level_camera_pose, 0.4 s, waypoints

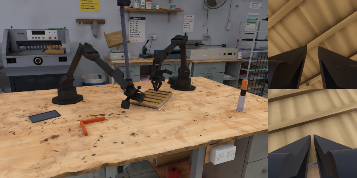R 53 434 1166, 50 67 55, 74 0 -67, 4. L 161 398 1295, 0 100 1, -39 -1 92, 14. Camera 1230, 0 29 96, 100 -1 0
R513608541550567555574500433004 L540600574500600501461499592014

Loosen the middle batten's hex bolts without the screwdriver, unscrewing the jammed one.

L552601567500600501454500589013
